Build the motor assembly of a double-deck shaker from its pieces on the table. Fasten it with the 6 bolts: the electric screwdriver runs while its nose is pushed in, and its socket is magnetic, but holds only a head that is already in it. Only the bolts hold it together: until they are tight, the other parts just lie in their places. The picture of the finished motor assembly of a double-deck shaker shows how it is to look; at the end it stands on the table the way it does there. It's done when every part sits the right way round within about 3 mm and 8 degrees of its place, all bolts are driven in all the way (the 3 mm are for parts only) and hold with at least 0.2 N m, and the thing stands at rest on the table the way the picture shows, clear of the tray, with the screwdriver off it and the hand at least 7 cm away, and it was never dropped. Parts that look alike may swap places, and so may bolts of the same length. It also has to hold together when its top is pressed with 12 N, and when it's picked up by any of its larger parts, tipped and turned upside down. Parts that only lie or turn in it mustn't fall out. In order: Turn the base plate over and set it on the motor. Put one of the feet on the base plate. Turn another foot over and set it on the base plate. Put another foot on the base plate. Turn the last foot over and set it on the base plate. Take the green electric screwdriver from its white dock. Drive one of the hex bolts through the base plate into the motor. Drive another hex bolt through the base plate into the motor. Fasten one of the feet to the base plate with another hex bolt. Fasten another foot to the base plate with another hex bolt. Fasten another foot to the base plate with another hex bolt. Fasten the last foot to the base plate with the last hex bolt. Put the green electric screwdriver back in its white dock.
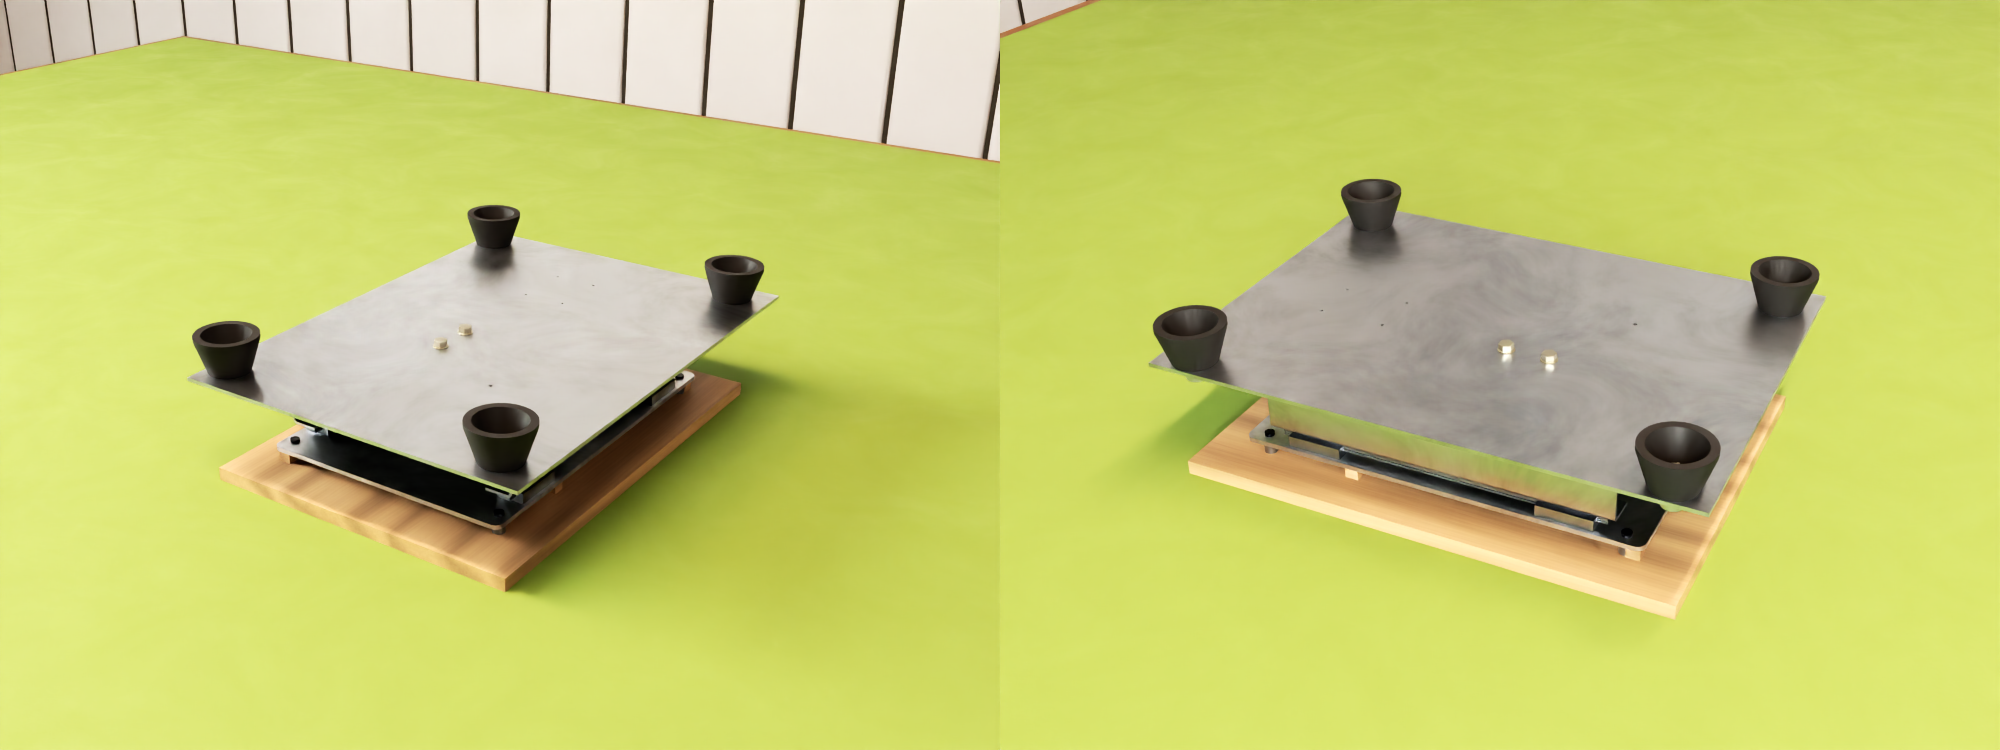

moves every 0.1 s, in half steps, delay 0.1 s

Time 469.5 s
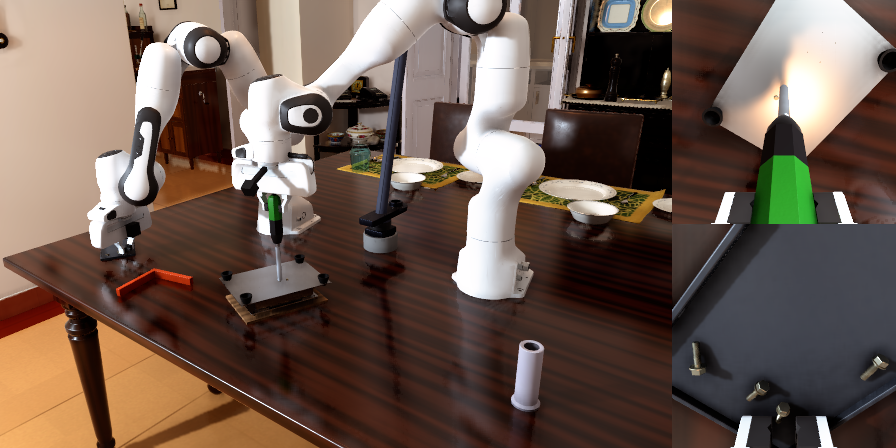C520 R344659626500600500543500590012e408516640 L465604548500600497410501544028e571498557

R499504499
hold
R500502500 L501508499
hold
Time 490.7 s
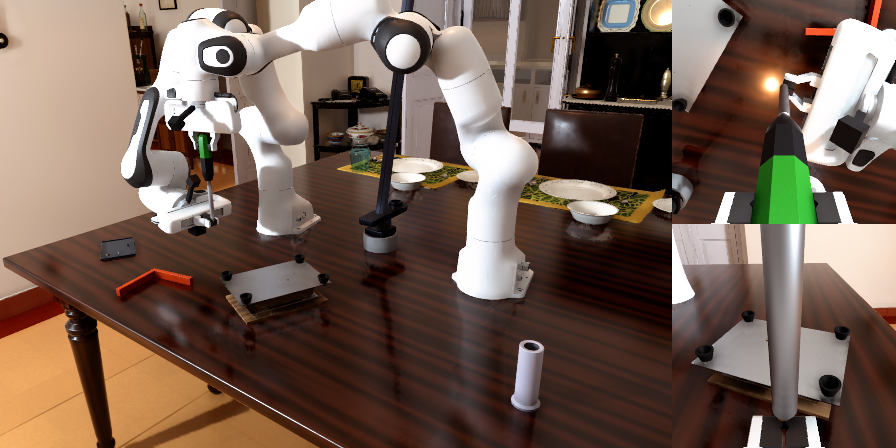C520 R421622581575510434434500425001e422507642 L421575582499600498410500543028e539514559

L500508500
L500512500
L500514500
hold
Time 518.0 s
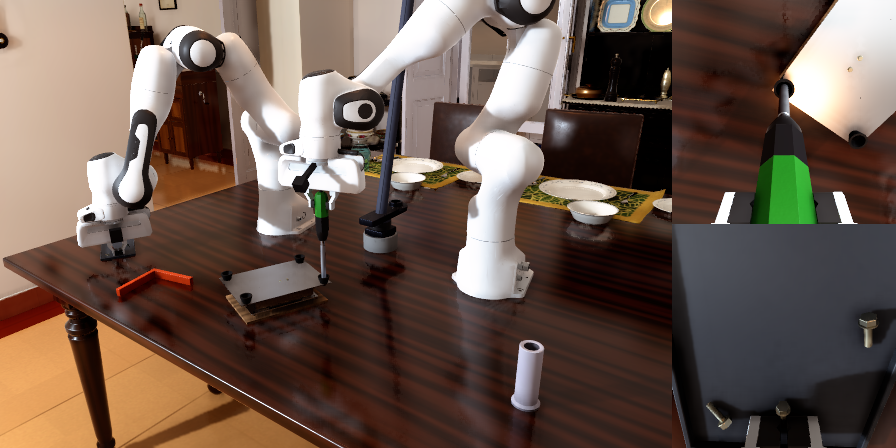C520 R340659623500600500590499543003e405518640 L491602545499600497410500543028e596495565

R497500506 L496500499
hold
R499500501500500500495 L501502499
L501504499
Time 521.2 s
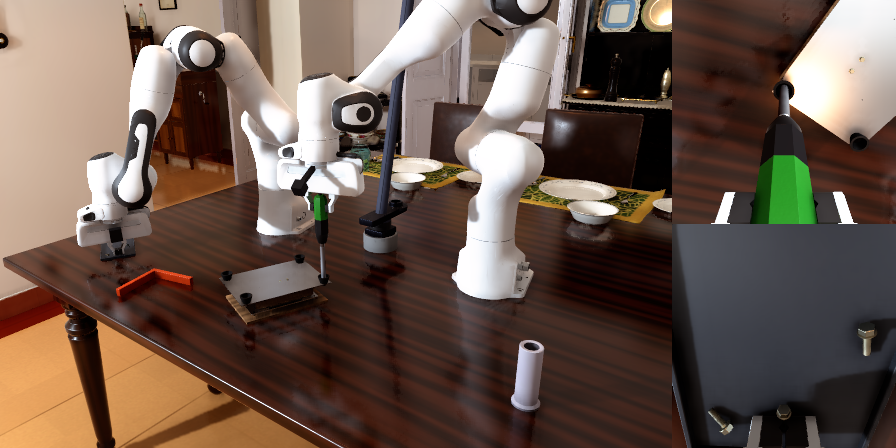C520 R339659623500600500590499543001e405518641 L491603545500600498410501543028e594495564

hold
hold
hold
hold
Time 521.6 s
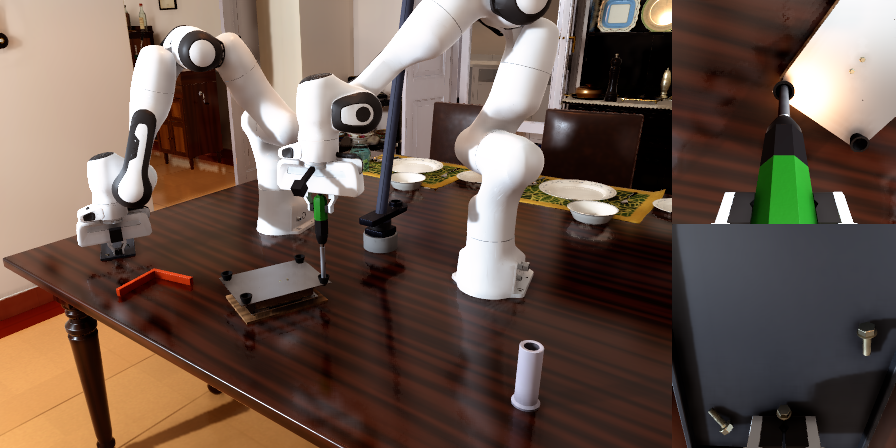C520 R339659623500600500590499543001e405518641 L491603545500600498410501543028e594495564

hold
hold
hold
hold
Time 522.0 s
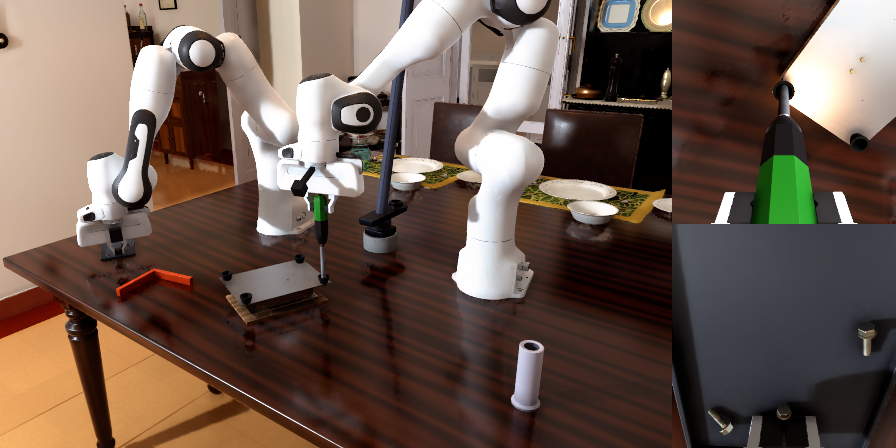C520 R339659623500600500590499543001e405518641 L491603545500600498410501543028e594495564

hold
hold
hold
hold
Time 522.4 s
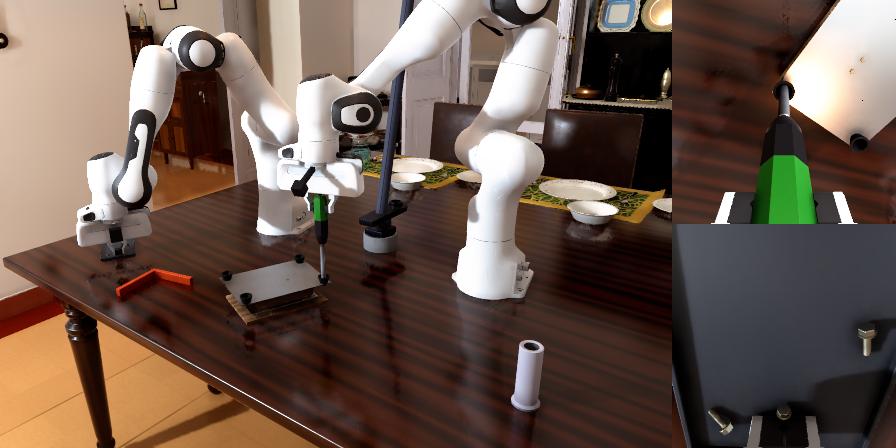C520 R339659623500600500590499543001e405518641 L491603545500600498410501543028e594495564

hold
hold
hold
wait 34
R500498500 L501504499
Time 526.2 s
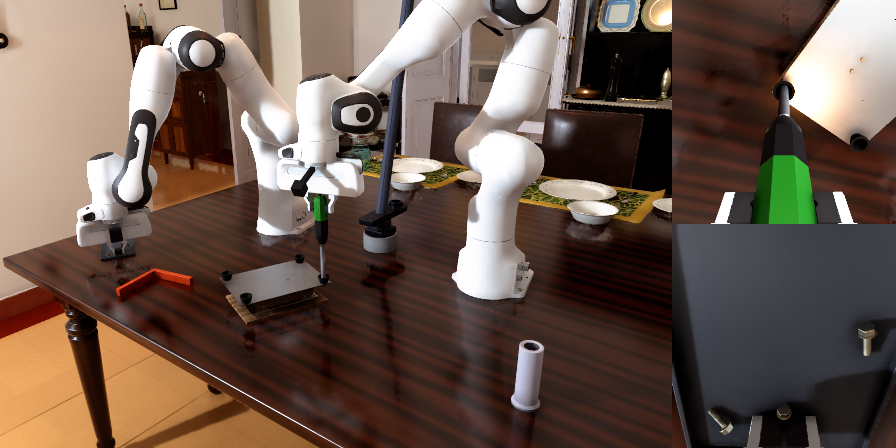C520 R339659623500600500590499543001e405518641 L491603545500600498410501543028e594495564

R500484500 L500482500
R501466499500502500500 L499456501
R507444499500508497500 L487430504
R520434500501516490500 L470416510
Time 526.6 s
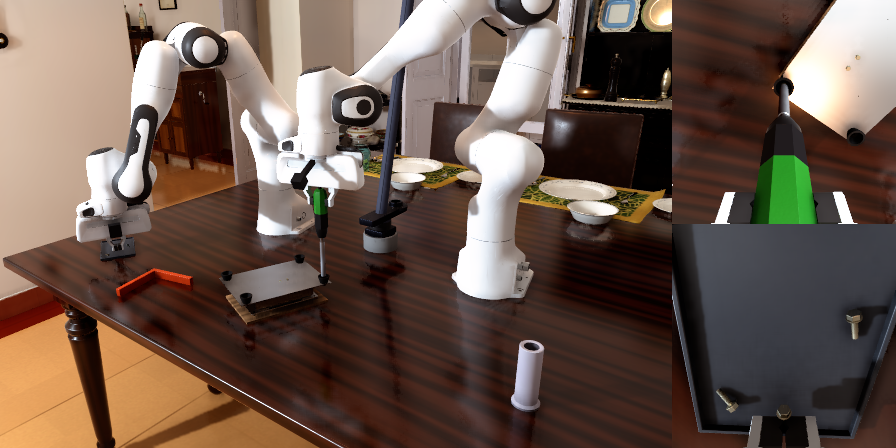C520 R340655623501600500591499541001e407516642 L491598545499600498410500543028e596496565

R535446498500530483500 L443426520503500500500
R551466497501544476500 L418446529
R559478497503552472500 L407460531504502499500
R561476496503552472500 L405462533
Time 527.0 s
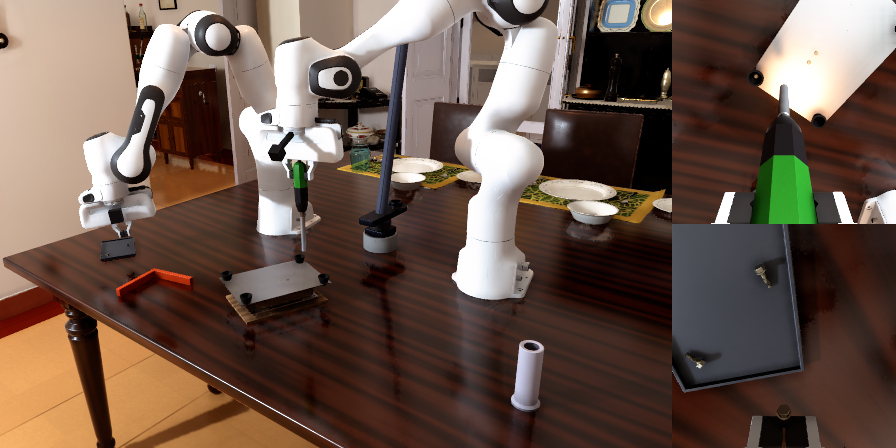C520 R348645623513599499598487517001e415508646 L477584550500600499410500543028e593495564

R561478493503550472500 L405464533503502503500
R561478490504550470500 L407466537503502503500
R562478489506550469500 L407468540
R561478487506550469500 L407470546
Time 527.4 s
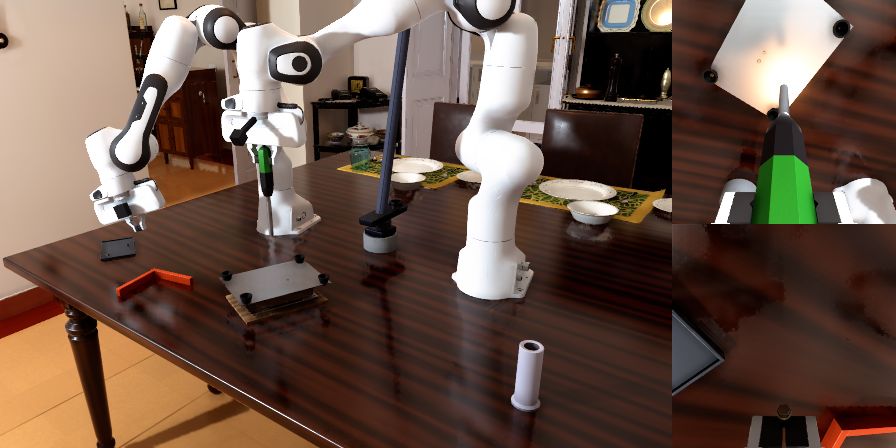C520 R360640621531595493593468480001e420505650 L458577557500600501410499544028e577497560

R559480483507548467500 L410474548
R561480479508548466500 L412476548
R561480479510546465500 L414478555499500501500
R559478477508546463500 L417480558496500501500
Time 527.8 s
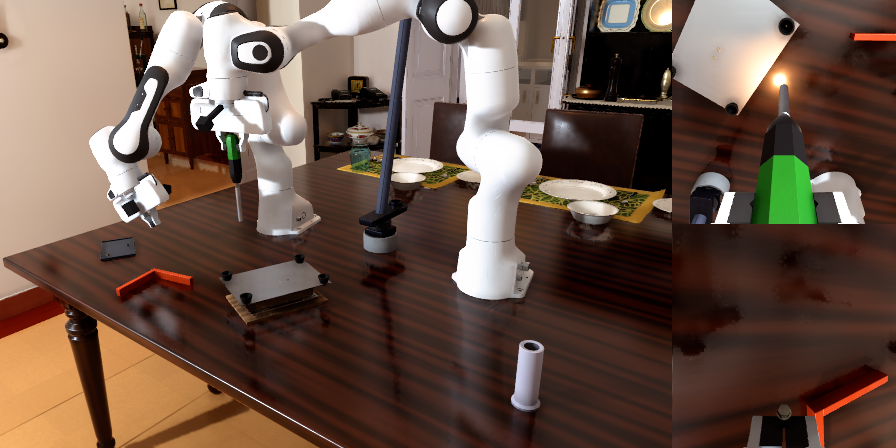C520 R373635618548586484570451448001e424503653 L439571567500600501410500544028e560502558

R559478474510544462500 L425482555
R558480473513544462500 L435484551497500503500
R556482472514542460500 L451488538499498501500
R555482470513540459500 L468494527
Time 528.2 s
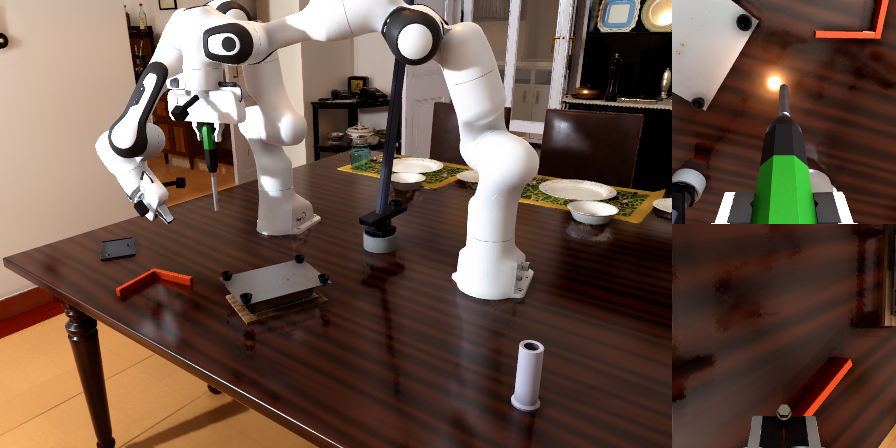C520 R385631612562574472535443425001e426501655 L424568578500600498410500544028e544510558

R552482467513538459500 L483496511499500501500
R551484466514538458500
R549484465514536455500
R547486465515536453500
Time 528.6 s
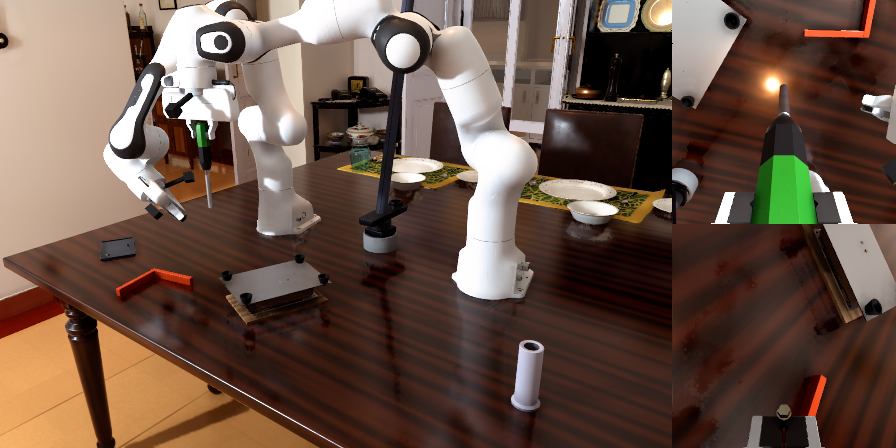C520 R396627606572557460495447415001e426501655 L421567581499600497410501544028e539514560

R544486465515534453500
R539486463514530452500
R537486463515528450500
R534486463515526448500
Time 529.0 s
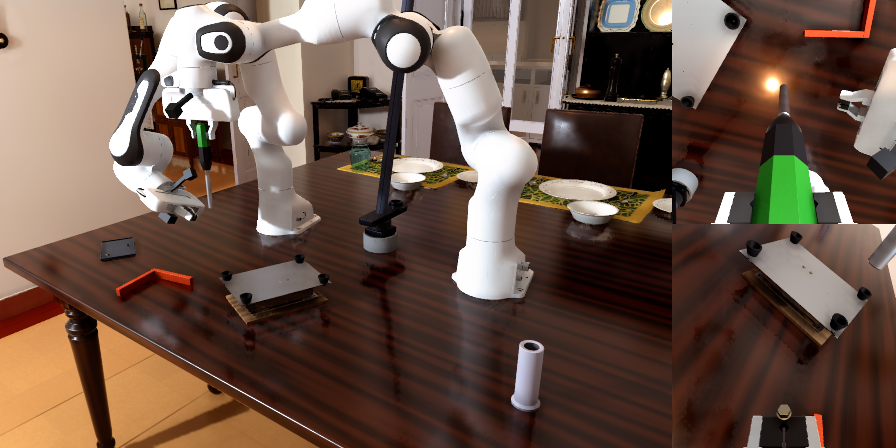C520 R405624598577537448460465415001e424503652 L421567581499600497410500544028e539514560

R531486463514526449500
R531488460513524450500
R542494455511518460500
R552500448507512473500
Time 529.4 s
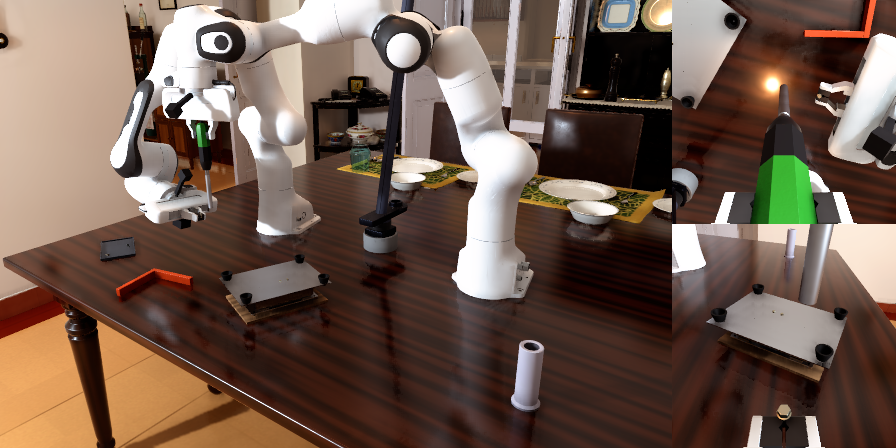C520 R412621590576516437438493422001e420506647 L421567581499600497410500544028e539514560

R549502453503506486500
R534504469
R517504486
R507502496
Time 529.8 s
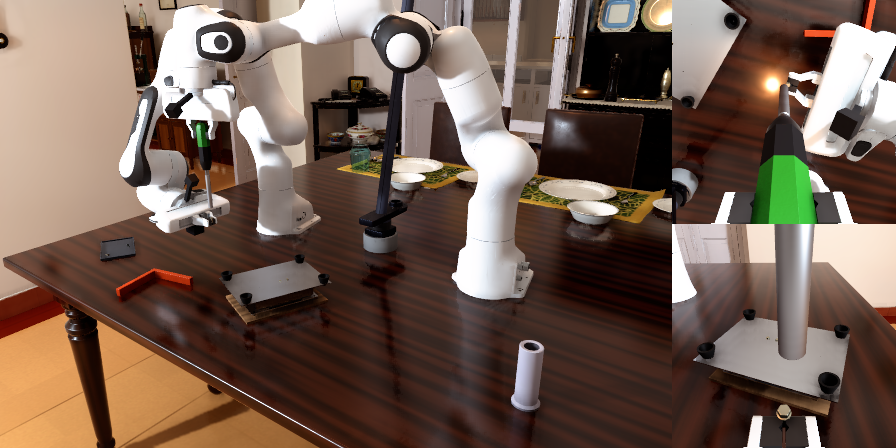C520 R421622581575510435435500424001e421507644 L421567581499600497410500544028e539514560

hold
hold
hold
hold
R500500500
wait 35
L500504503
L500516506
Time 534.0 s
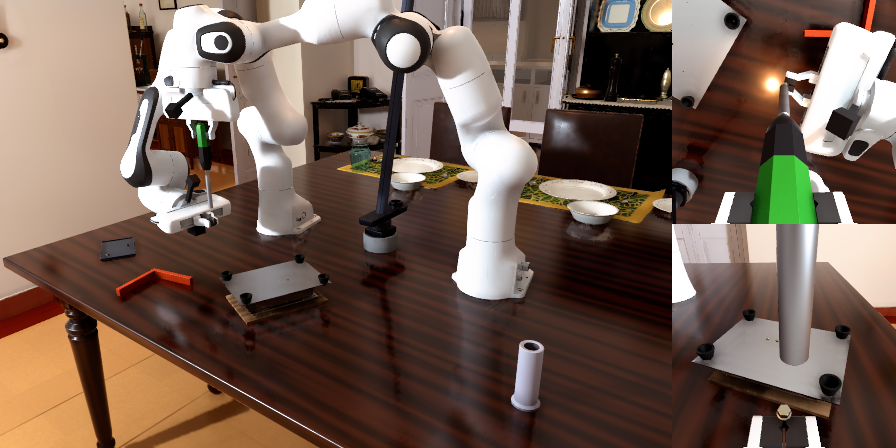C520 R421622581575510435435500424001e421507643 L421568581499600497410500544028e539514560

L500526506
L501530504
L501522504
L500510503
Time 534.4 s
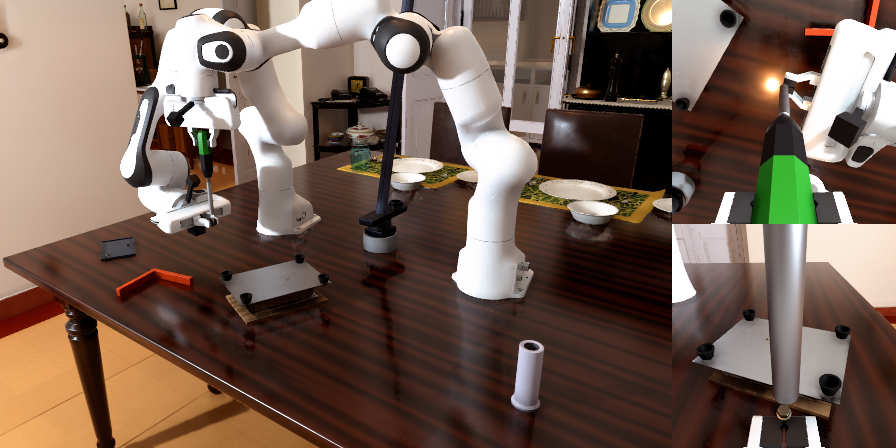C520 R421622581575510435435500424001e421507643 L421573582499600497410500544028e539514560

L500502500
L500502500
L500502500
L500502500
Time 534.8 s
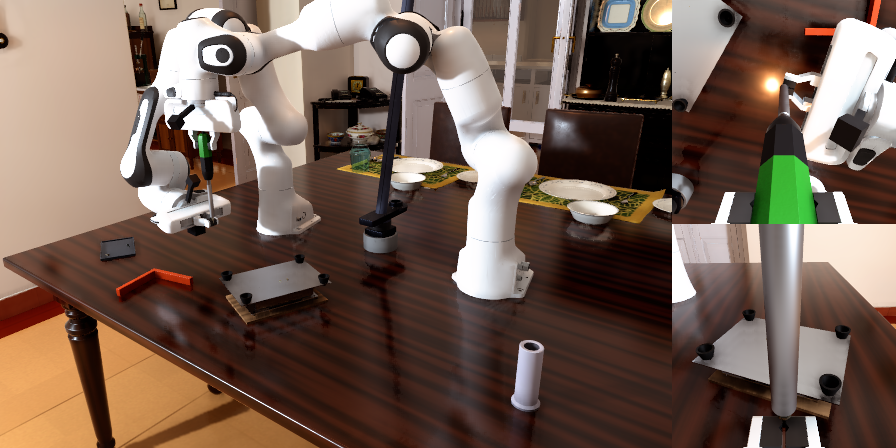C520 R421622581575510435435500424001e421507643 L421574582499600497410500544028e539514560

L500502500
L500504500
L500506500
L500508500
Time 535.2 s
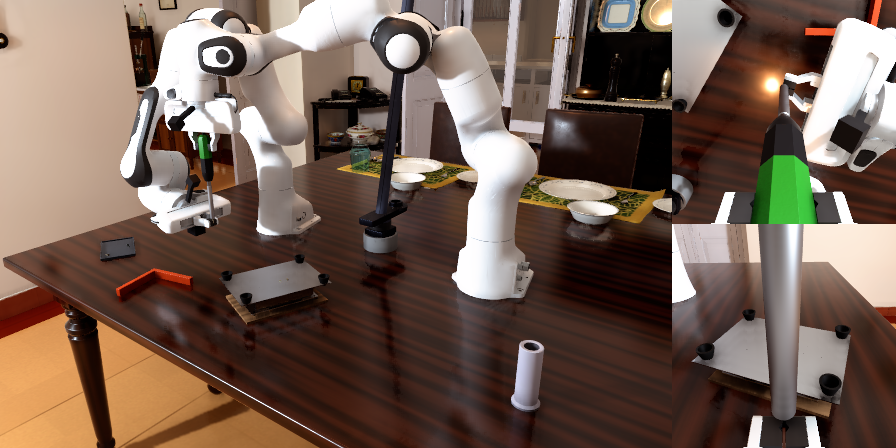C520 R421622581575511435435500424001e421507643 L421575582499600497410500544028e539514560

L500512500
L500514500
hold
L500510500
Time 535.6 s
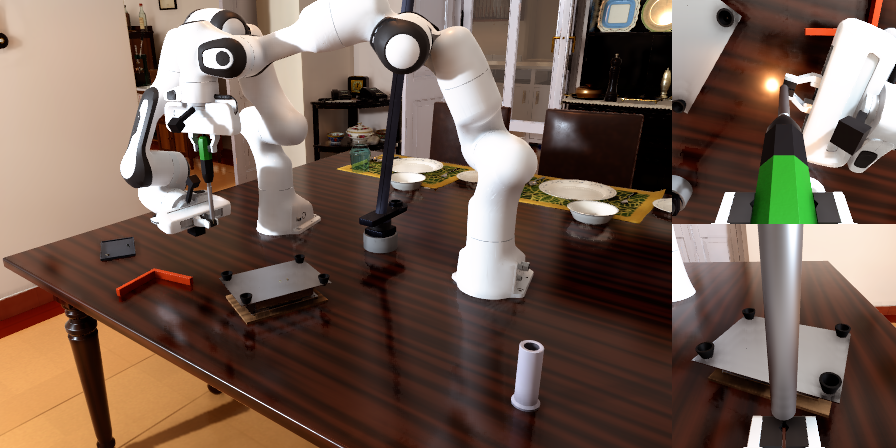C520 R421622581575511435434500424002e421507643 L421576582499600497410501544028e539514560

hold
hold
L500506500
L500500500
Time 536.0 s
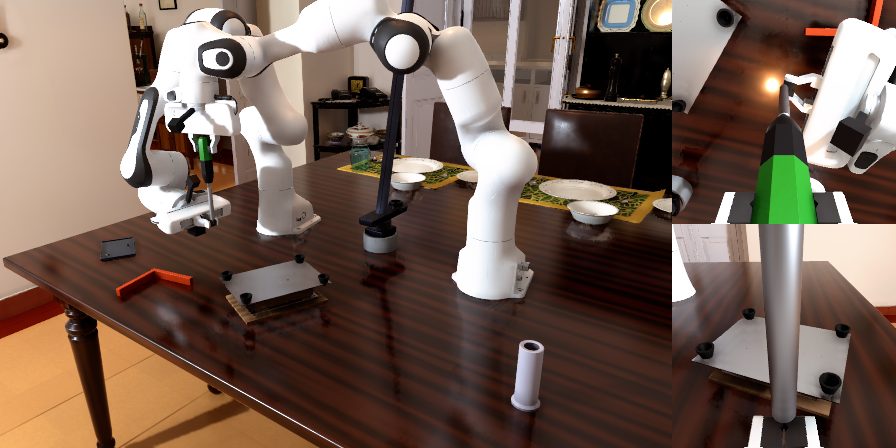C520 R421622581575511435435500424001e421507643 L421576582499600497410501544028e539515560

L500498500
hold
hold
hold
hold
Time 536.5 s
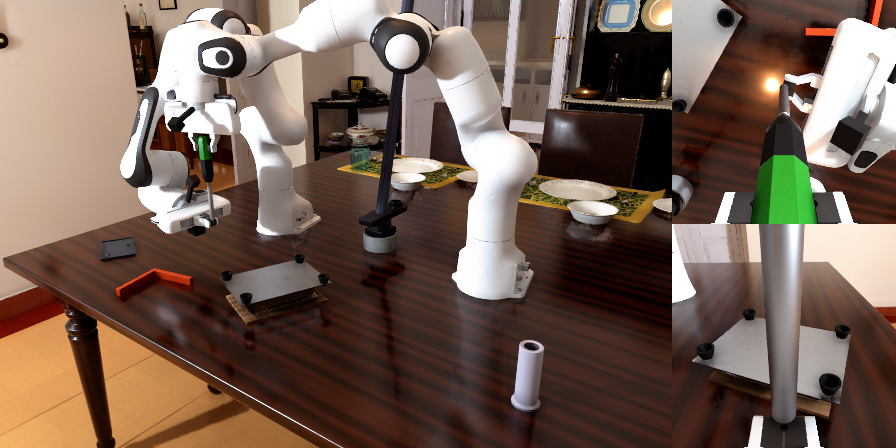C520 R421622581575511435435500424001e421507643 L421576582499600497410501544028e539515560

hold
hold
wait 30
R500498500500500500519
hold
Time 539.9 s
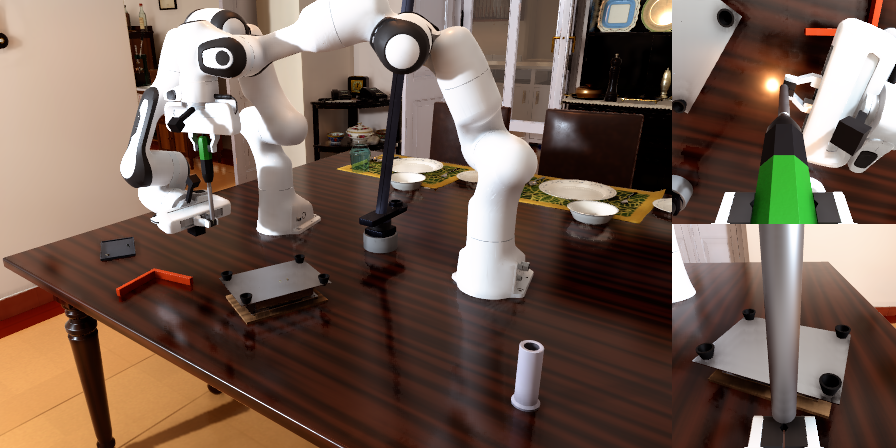C520 R421622581575511435435500424001e421507643 L421576582499600497410501544028e539515560

hold
hold
L500496500
R493500507 L501484499
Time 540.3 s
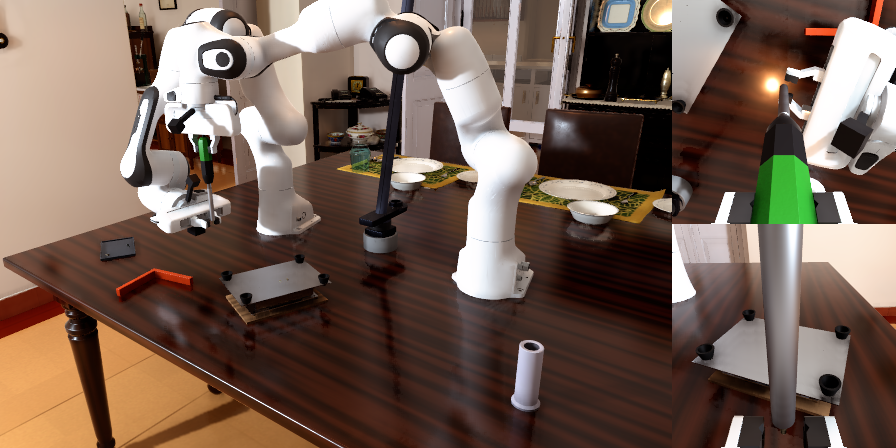C520 R421622581575511435435500424020e421507643 L421576582499600497410501544028e539515560

R480498517 L504472493
R463496534500500503500 L514478469
R449496551500496506503 L528492438
R442500564504488518500 L539508412
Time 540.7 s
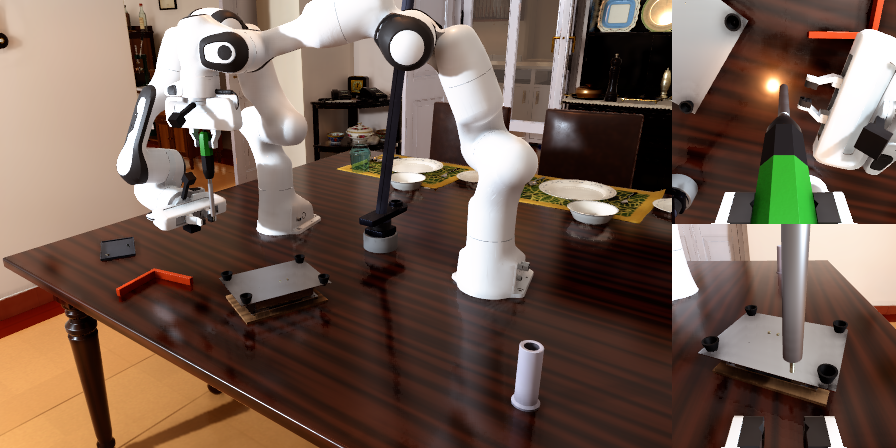C520 R416621586575512435435499424020e420507645 L423573578499600497410500544028e541513559

R445508569509480534500 L544510402
R449512574509474545495 L546512399
R452514574509472548500 L548512398
R449514571509470548500 L548514401
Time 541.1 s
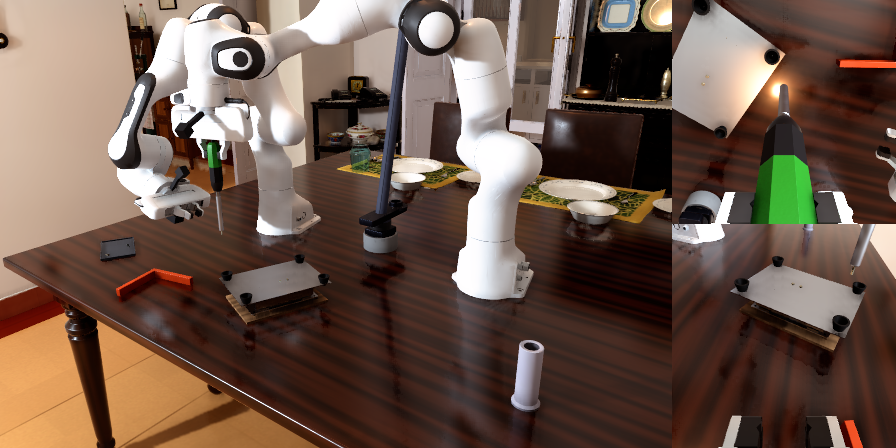C520 R405623601578533447448489415018e422504651 L432576557499600498410500544028e551506555

R445514567509468548500 L546516402
R439518564509468548500 L544528405
R432518560506468548500 L542542409
R427520557504466547500 L539552421
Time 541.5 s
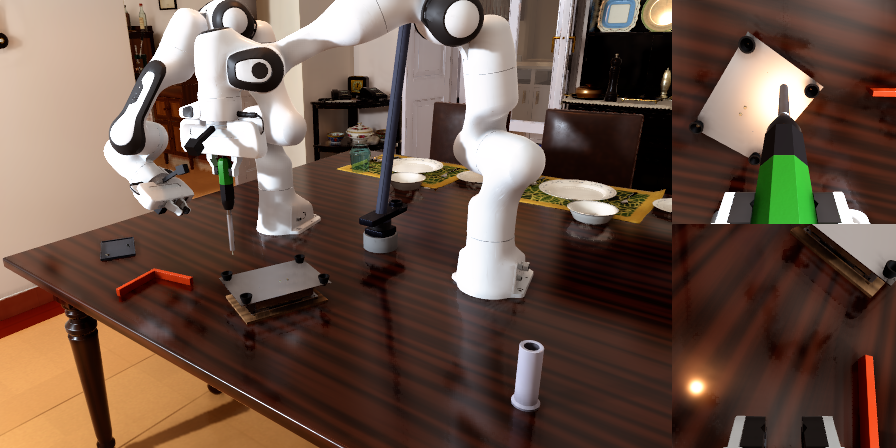C520 R393626615572561466473480406018e426501657 L441581537499600498410500544028e558503552

R421520554504464547500 L534556432
R421522548504464547500 L524546450
R418522543503464545500 L515532465
R417522538502464544500 L507514482
